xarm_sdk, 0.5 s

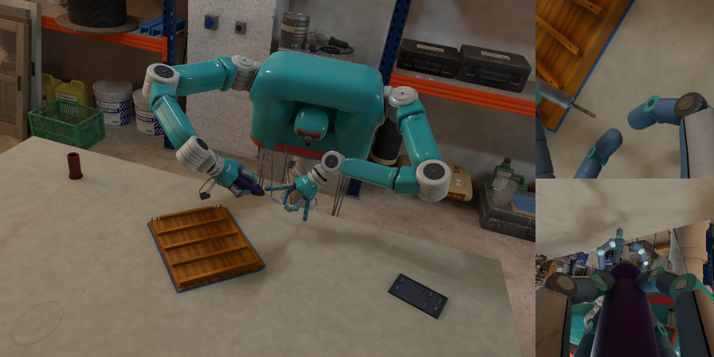R 415 -137 201, -49 62 -62, -86 -21 47, 29, tips 0 -20 122, 21 0 122, 0 22 122, -21 0 122. L 319 -29 87, 27 -60 -76, -91 -41 0, 12, tips 0 13 111, 95 0 109, 0 -12 111, -95 0 109. Base. Camera 1486 69 915, -84 -12 -53, -21 97 12
right.set_servo_cartesian([415.1, -136.8, 201.3, 142.7, 39.3, -101.8])
right.set_gripper_position(195)
right.move_thumb(0.0, -20.5, 122.5)
right.move_index(21.1, 0.0, 122.4)
right.move_middle(0.0, 21.8, 121.8)
right.move_ring(-20.9, 0.0, 122.3)
left.set_servo_cartesian([319.0, -28.7, 86.8, 179.9, -40.9, -65.9])
left.set_gripper_position(81)
left.move_thumb(0.0, 12.9, 111.0)
left.move_index(95.2, 0.0, 109.5)
left.move_middle(0.0, -12.4, 110.9)
left.move_ring(-95.4, 0.0, 109.3)
base.move(0.0, 0.0, 0.0)

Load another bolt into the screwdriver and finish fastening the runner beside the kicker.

right.set_servo_cartesian([459.0, -217.4, 212.8, 161.0, 28.9, -86.6])
right.set_gripper_position(95)
right.move_thumb(1.0, 3.5, 108.5)
right.move_index(-12.9, -4.0, 99.4)
right.move_middle(6.0, -7.2, 103.9)
right.move_ring(9.1, -5.0, 103.2)
left.set_servo_cartesian([312.8, -6.6, 79.9, 176.0, -39.8, -59.8])
left.set_gripper_position(12)
left.move_thumb(0.0, 7.9, 108.0)
left.move_index(92.2, 0.0, 111.5)
left.move_middle(0.0, -5.4, 106.9)
left.move_ring(-91.3, 0.0, 112.4)
base.move(0.2, 0.0, 0.0)
